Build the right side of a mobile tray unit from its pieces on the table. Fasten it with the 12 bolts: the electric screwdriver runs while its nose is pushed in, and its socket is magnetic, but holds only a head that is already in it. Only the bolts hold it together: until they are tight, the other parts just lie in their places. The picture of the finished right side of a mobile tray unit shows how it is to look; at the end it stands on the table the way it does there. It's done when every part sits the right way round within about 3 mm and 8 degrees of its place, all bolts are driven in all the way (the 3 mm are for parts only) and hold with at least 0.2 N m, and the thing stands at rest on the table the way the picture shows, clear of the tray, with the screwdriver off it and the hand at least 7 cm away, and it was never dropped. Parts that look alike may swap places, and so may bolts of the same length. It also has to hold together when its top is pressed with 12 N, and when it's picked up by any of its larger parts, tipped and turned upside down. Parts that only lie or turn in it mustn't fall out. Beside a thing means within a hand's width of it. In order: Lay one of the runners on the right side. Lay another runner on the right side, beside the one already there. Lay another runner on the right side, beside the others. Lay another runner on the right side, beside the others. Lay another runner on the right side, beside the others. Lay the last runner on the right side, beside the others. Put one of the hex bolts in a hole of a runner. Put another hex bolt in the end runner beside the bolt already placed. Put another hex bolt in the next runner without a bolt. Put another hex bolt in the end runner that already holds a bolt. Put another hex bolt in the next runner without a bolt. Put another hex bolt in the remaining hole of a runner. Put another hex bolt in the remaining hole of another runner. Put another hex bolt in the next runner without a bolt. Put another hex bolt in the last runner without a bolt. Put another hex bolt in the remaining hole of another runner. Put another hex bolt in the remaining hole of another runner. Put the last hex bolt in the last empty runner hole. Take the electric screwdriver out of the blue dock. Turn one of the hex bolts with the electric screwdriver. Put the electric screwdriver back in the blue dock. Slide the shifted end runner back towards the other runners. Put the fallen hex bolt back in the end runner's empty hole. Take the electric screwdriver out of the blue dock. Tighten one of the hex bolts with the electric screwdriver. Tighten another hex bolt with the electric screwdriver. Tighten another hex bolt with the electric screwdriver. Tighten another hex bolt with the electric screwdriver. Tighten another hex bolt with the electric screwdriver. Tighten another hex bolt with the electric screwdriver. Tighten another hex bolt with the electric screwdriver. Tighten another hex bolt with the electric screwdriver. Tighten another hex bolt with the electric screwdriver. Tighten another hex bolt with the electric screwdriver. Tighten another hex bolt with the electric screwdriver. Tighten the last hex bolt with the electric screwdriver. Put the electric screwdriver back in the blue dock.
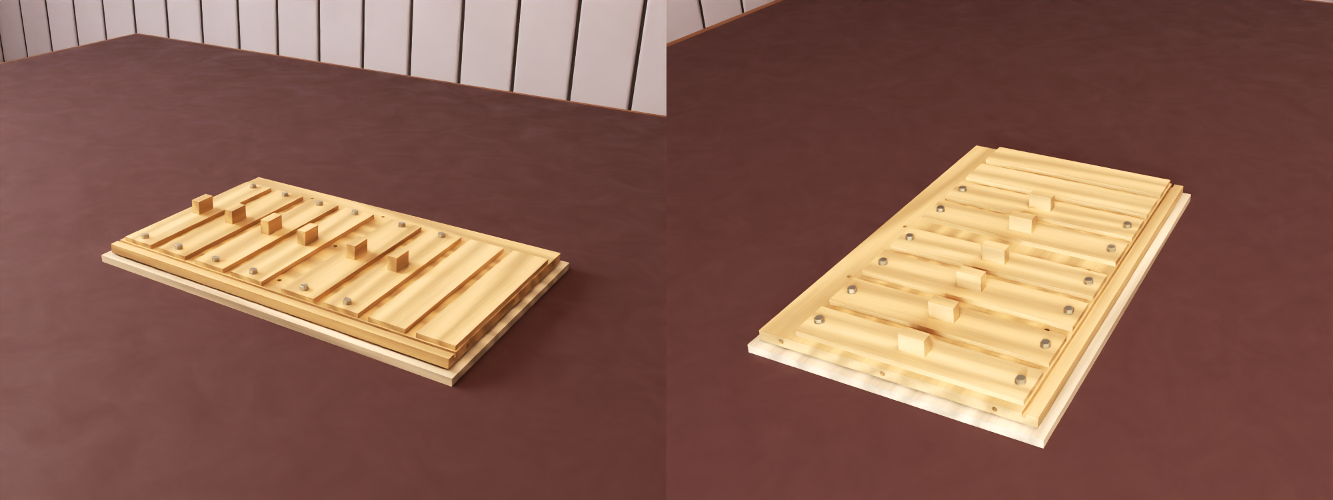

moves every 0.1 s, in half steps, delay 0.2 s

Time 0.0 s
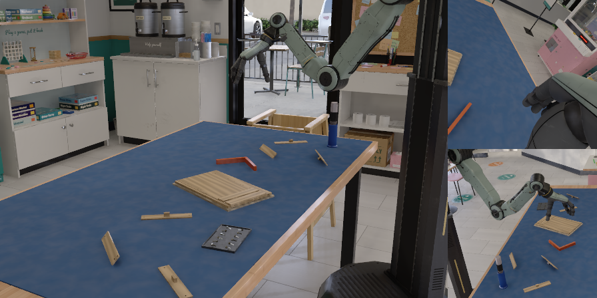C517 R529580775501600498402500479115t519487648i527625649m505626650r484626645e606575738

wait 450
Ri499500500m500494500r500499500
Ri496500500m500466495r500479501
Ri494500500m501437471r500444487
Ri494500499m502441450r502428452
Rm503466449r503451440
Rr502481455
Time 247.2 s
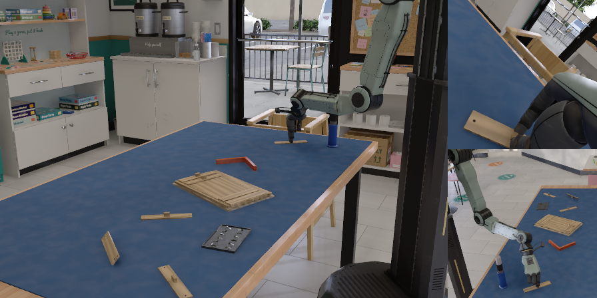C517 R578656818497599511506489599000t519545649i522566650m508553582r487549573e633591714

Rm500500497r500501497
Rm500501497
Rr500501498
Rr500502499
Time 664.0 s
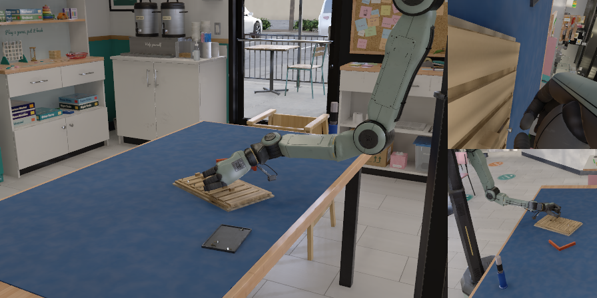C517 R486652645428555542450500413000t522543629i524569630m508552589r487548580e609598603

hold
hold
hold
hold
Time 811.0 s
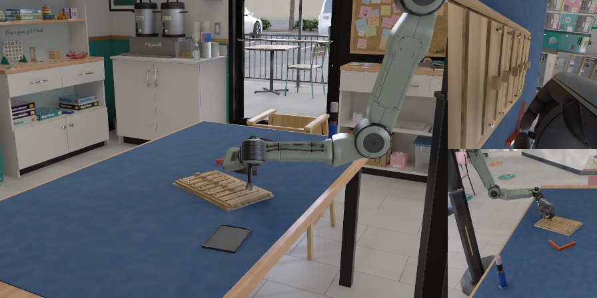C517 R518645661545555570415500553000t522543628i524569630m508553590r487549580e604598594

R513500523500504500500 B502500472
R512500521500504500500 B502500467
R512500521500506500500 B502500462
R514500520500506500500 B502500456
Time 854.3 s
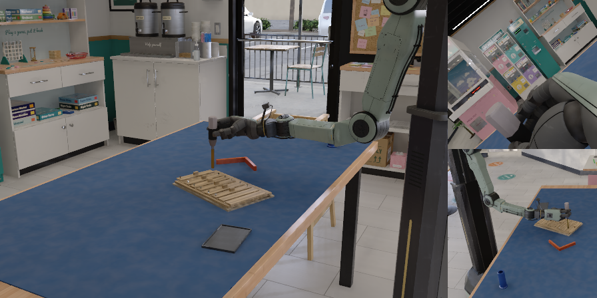C517 R491618698410519460459495591023t520537647i530579649m509579648r487551568e613598632

R534480524500508500500
R550478536500512500500m498483493
R564478547501516502500
R575482555500520500500
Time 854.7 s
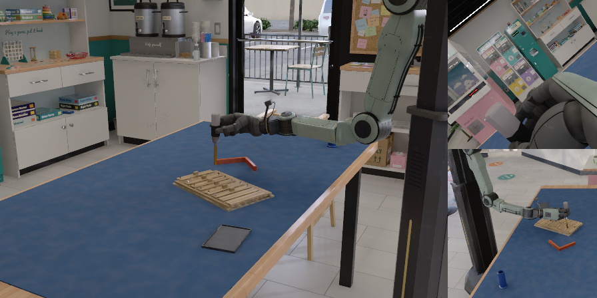C517 R495615700409520463462495592023t520537647i532579649m509580649r487551568e616598630

R579484560498520501500
R580486561498520501500
R580486561500522500500
R582486560500522500500
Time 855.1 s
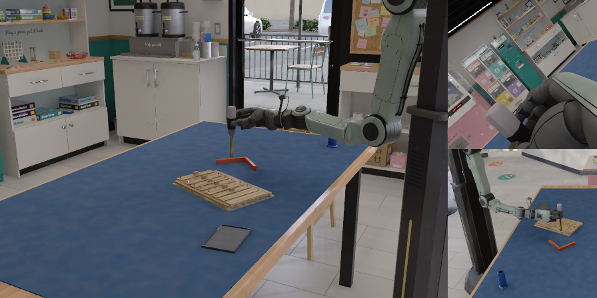C517 R511611712405519476475495597023t520537647i531579649m507579649r487551568e622599626

R582486560501522502500
R580486561501522502500
R579488562498520501500
R579486562498520501500
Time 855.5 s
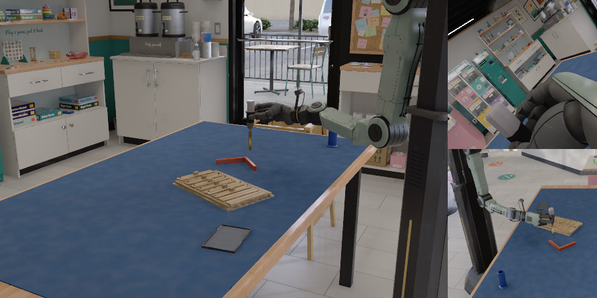C517 R529608726402519492491495600023t520537647i531579649m507579649r487551568e625600623

R578484560500522500500
R579486560500522500500t504535486
R579486560500522500500
R579486562500522500500
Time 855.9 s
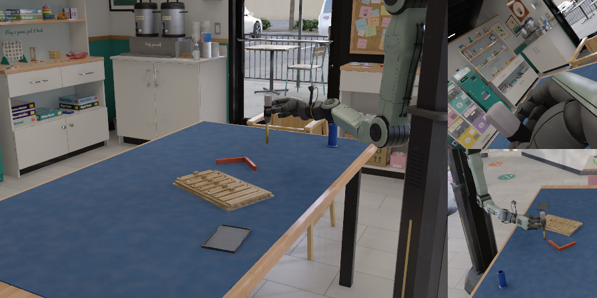C517 R547605740402519508507496600023t520537647i531579649m507579649r487551568e627600623

R577486563500522500500
R577488563500522500500t505535485
R577486563500522500500
R577484563500522500500
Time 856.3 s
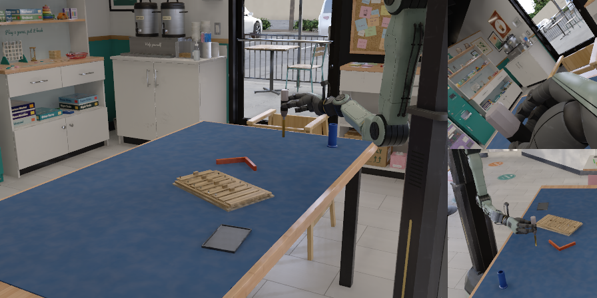C517 R566602754405519523523497597023t519537648i531579649m507580649r487551568e628600626

R579482564500524500500i497484495
R581482563500524500500m500483493
R579484562500522500500
R579484562500522500500
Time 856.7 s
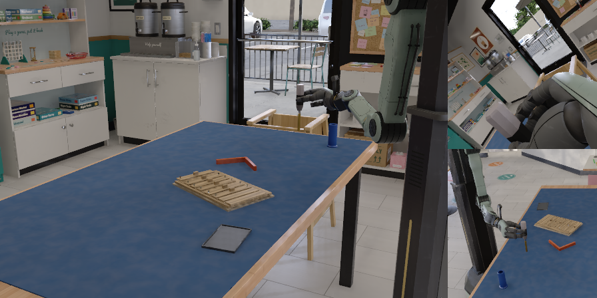C517 R584599768410519539539497592023t519537647i531579649m507580649r487551568e628599632

R579486560500522500500
R579488560500522500500
R580486561500522500500
R574490558500522500500
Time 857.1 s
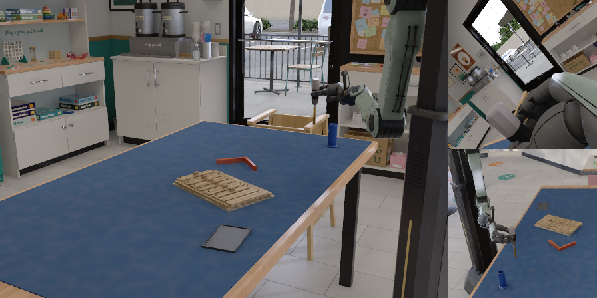C517 R602596782417518553553497585023t519537647i530580649m507580649r487551568e630597640

R568494554500522500500
R555502545498518501500
R540508532500512500500
R523514520499508498500
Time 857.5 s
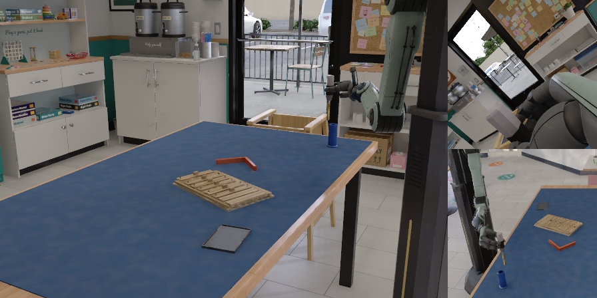C517 R619594795426518565566497575023t519537647i530580649m507580649r487551568e633594649

R509516509
R503512501500502500500
hold
hold
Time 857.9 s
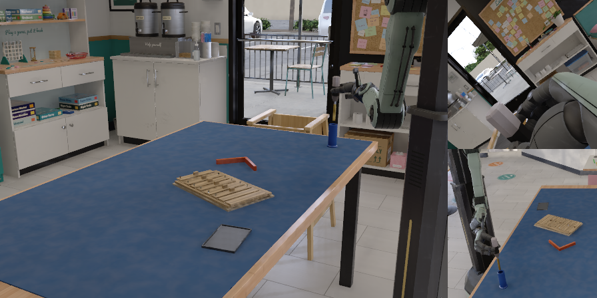C517 R626597800431519569570498571023t519537647i530580649m507580649r487551568e634593653

hold
Rt504534485
hold
hold
R500498500
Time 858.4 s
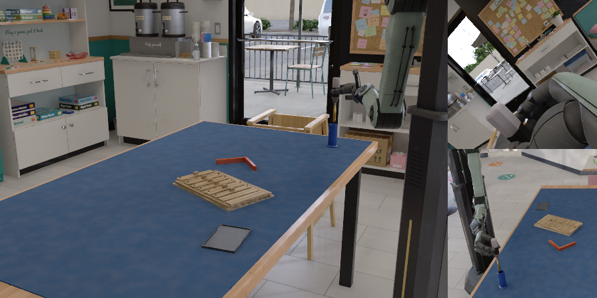C517 R626598800431518570571498571023t519538647i530580649m507580649r487551568e634593653

hold
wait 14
R500502500
R499508498
R499520498
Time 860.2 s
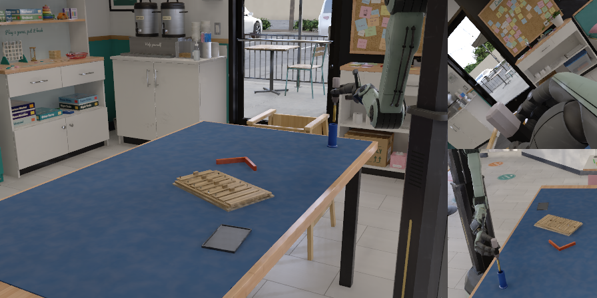C517 R626598800431518570571498571023t519538647i530580649m507580649r487551568e634593653

R498536501
R498548501
R500554500
R500556500
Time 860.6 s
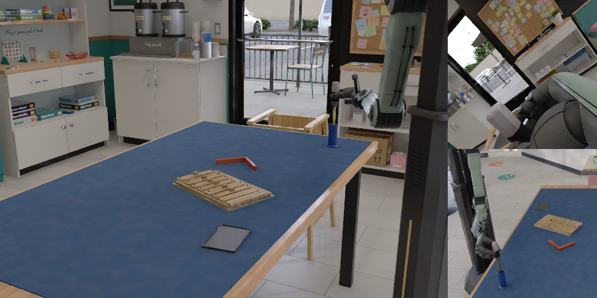C517 R625604800431518570571498571023t519538647i530580649m507580649r487551568e634593654

R500550500499502498500
R499544498
R501536497
R501528497498500501500
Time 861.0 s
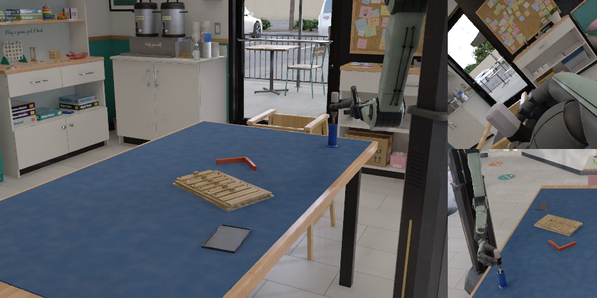C517 R625615800431519570571497570023t519538647i530580649m507580649r487551568e634592655

R500522500
R498518501
R498516501
R500514500
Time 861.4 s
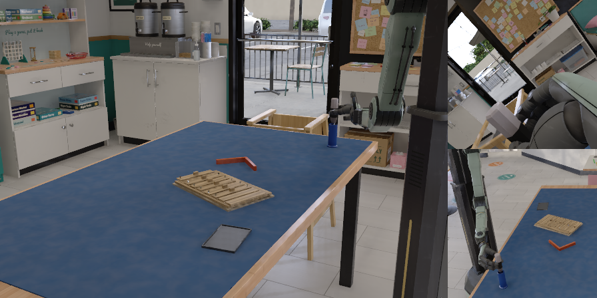C517 R625622800431519570571498570023t519538647i530580649m507580649r487551568e634591657

R499514498
R501512497
R500510500
R501506502
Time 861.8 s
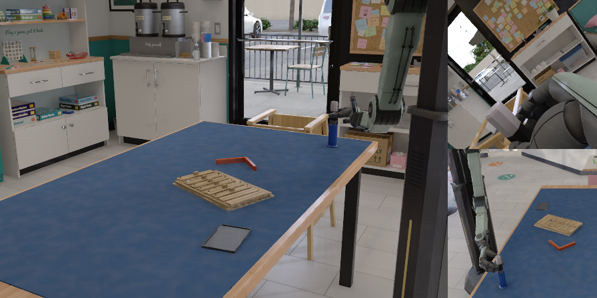C517 R625625800431519570571498570023t519538647i530580649m507580649r487551568e634591658

R500504500
Rt502534486
hold
hold
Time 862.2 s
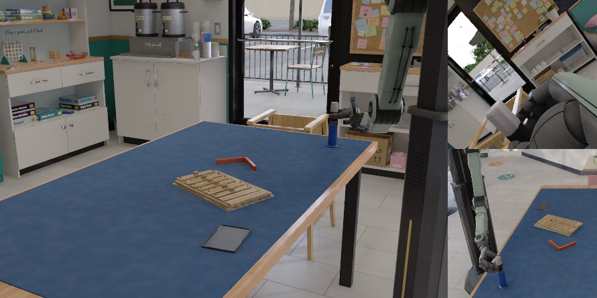C517 R625626800431518570571498570023t521538647i530580650m508579648r487551568e634590659

hold
R500504500t501518494i499491498m500491497
Rt500501500i500500501m500499500
Rt500499500i500501500m500501500
hold
R497504499t499500499i500501499m500501499
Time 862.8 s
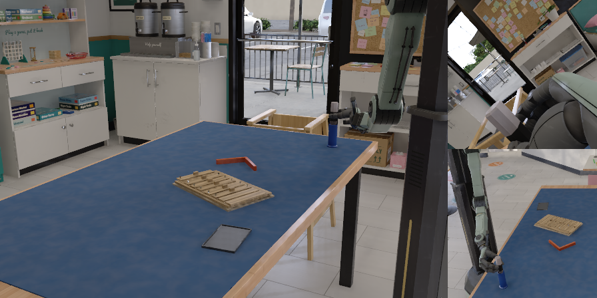C517 R625626800431518570571498570025t521537648i530581650m508580649r487551568e634590659

Rm500501500
Rt499496500i500505500m500505500r500500501
R500500500t499487501i500509500m500510501r500498506
Rt499484501i500511500m500512501r500499506
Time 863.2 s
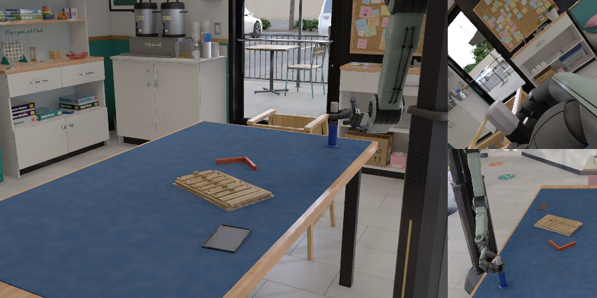C517 R625626800431519570571498570028t521535647i530583650m508582648r487551568e634590659

Ri500508500m500509501r500499507
Ri500503500m500504500r500499506
Rm501500500r500499505
R505500496i500499500m500499500r500499503
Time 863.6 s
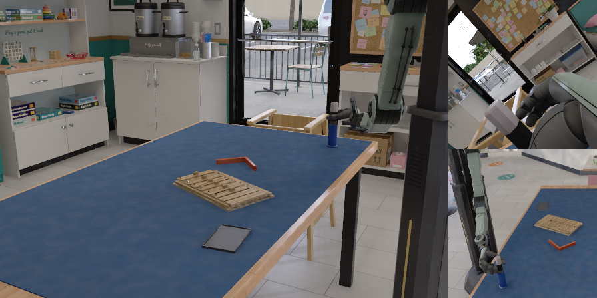C517 R625626800431519570571498570054t520520648i530594650m508594650r487550574e634590659

R512500488
R521500479
R530498470
R532496469
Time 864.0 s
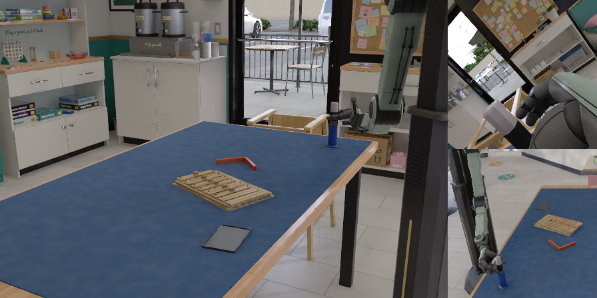C517 R626626799431519570571498570056t520518648i530594650m508594650r487548579e634591657

R530498470
R524498475
R518500482
R511500490
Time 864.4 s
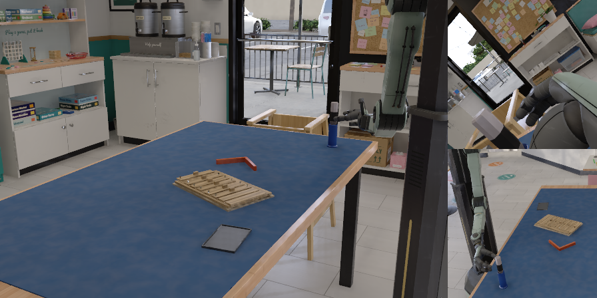C517 R633626792431519570571498570056t520518648i530594650m508594650r487548579e636594650

hold
R502498499
hold
R500500500
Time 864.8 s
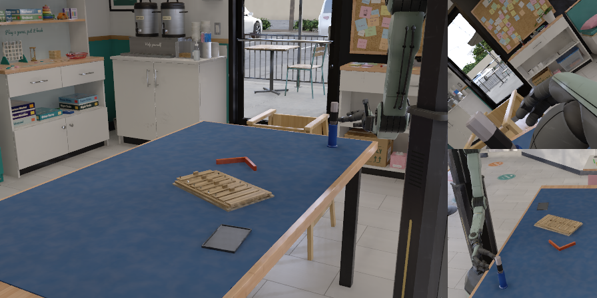C517 R635626789431519570571498570056t520518648i530594650m508594650r487548579e636595648

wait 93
Rt500499501i500501501m500499500
Rt500493502i498509502m499488496
Rt500482501i494520501m499467475
Rt500474499i493525499m500462452
Rt500477498i493521497m500475454
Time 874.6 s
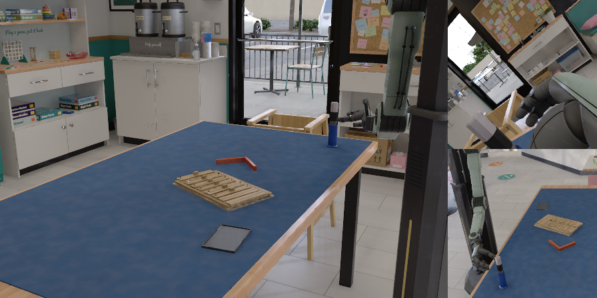C517 R635626789431519570571498570059t520516649i530597651m508591649r487548579e636595648

Ri498511497m501492473
Ri496504499m501498490
Rm500499493
Rt500499500m500500494
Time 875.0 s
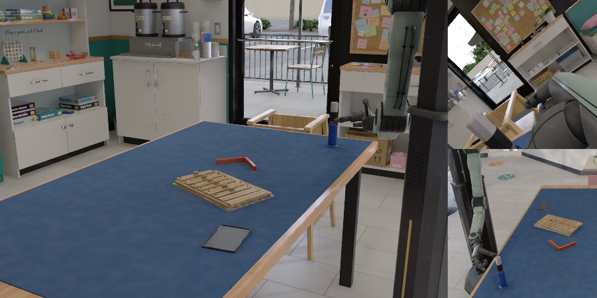C517 R635626789431519570571498570081t520488648i522624649m507553597r487548579e636595648

hold
Rt500502501i500499501
R496500495499498498500t500509501i500496501
R487500486498496496500t500511501i500493501
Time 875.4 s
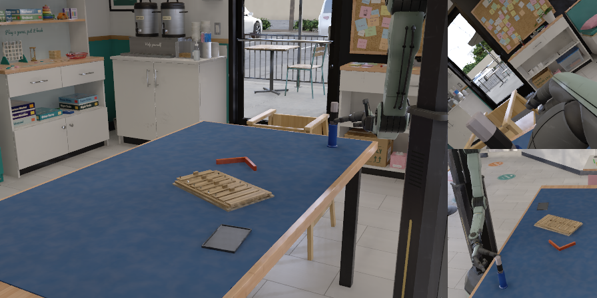C517 R635626789431519570571498570082t520487647i519624649m508552590r487548579e636595648

R472502474497494495500t500511501i500491501
R457504461494490492500i500490500
R443504450492486488500t500505499i500490500
R431502444491484486500t500503498i500490500
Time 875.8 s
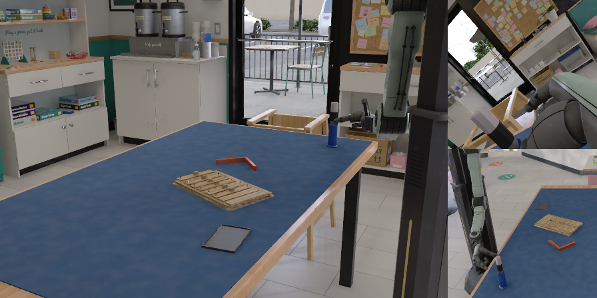C517 R632626786430522568569497572067t520498650i520616650m508552589r487548579e635596645

R427504440491482486500t500506499i500490500
R427508435490482485500t500508500i500489500
R426510433490480485500t500510500i500489500
R424510434492480484500t500511500i500489500
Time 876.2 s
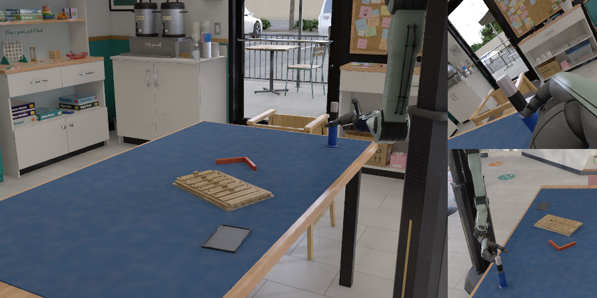C517 R617628774426533558560496580053t520505649i520603650m508552589r487548579e632599633

R423508437491480482500t500510500i500490500
R422506440491480482500t500510500i501489500
R421508442493478481500t500510500i501489500
R421510440493478481500t500510500i501489500
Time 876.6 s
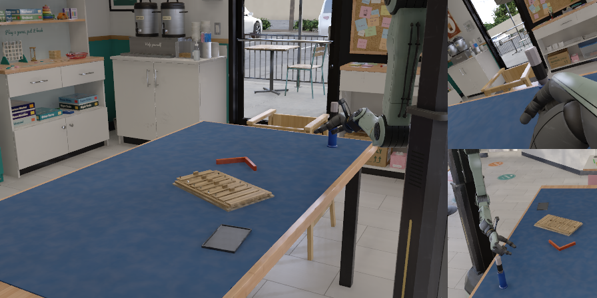C517 R600631760424548544548495588034t520517649i520589650m508552589r487548579e630600622

R421510438493478481500t500510500i500495500
R421508438495478480500t500511500i500495500
R420508439497478479500t500502499i500496499
R418508440497478479500t501514496i503482495m500500498r500500498
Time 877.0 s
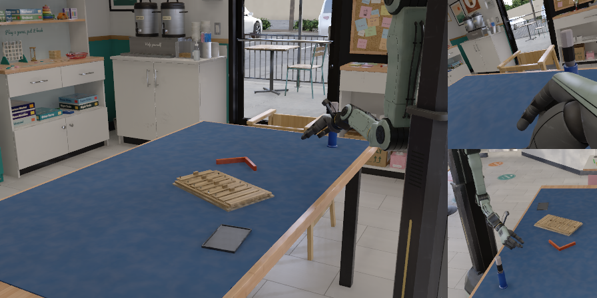C517 R583633746427561530534494594016t520529649i521577650m508552589r487548579e629600615

R415506443497478479500t502526491i505471489m500500496r500500496
R412504447497478479500t504532488i506469486
R410506450499478479500t502521491i503483491m500500496r500500496
R408510451499478479500t502516494i502488494m500500496r500500497
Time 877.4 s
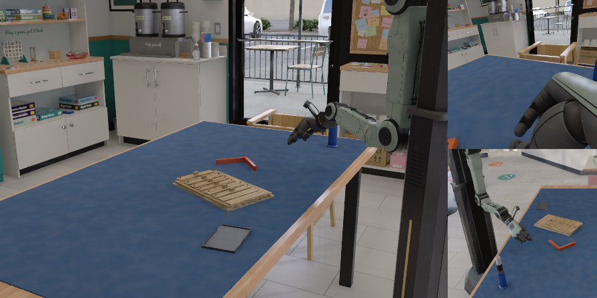C517 R565635733434573517518493598000t520545646i523560646m508552587r487548577e630600613

R409512453499478479500t499493504i497515505m500500505r500500505
R408510455501478479500m500500503
R404508457502480481500t500493503m500500503
R401510456502480481500m500500502
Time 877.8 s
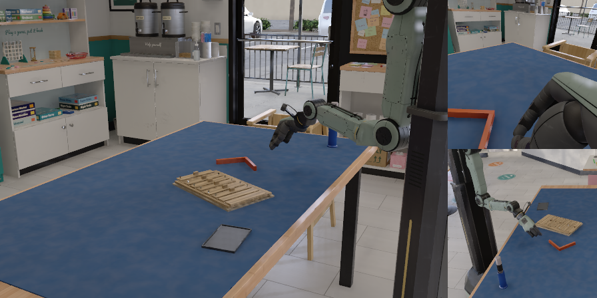C517 R544638722446584507501492600000t520546646i523561647m508552584r487548575e628600617

R402512458503480479500i500501500
R403510460504480480500
R404506462505480482500
R405506459507482481500
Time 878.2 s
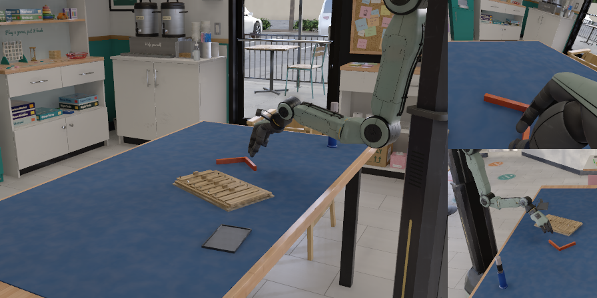C517 R523641712460592502485491598004t519540649i521573650m508552589r487548580e618599625

R405506459507482481500
R405508459506482484500
R405508459507484483500
R405510459507484483500
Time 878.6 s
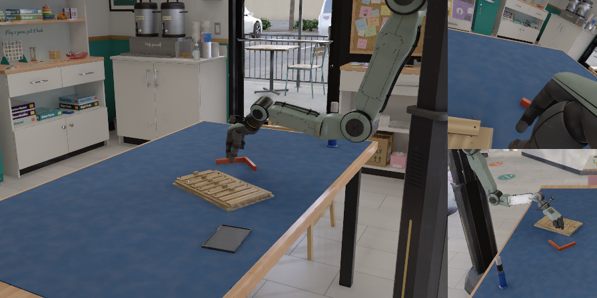C517 R502643704474596502469490595004t520539649i521573650m508552589r487548580e603596631

R410508461507484486500
R423506464507486488500
R442504472507490492500
R463502482505492496500
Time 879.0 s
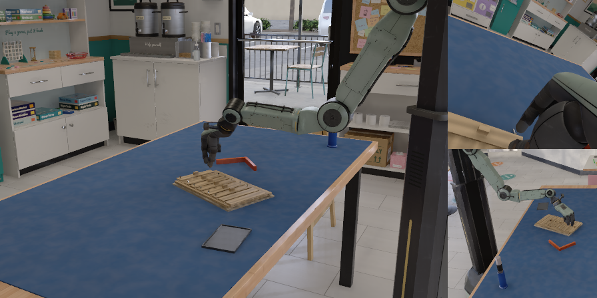C517 R481645695486599504457490590004t520539649i521573650m508552589r487548580e585588634

R480502490
R492500497500498500500
hold
R503500501
